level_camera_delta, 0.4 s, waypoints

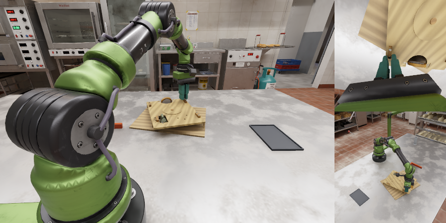R 76 256 714, 1 100 0, -88 1 -47, 11. Camera 314, -1 43 90, 100 1 0

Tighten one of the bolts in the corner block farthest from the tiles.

R498500498500426501500
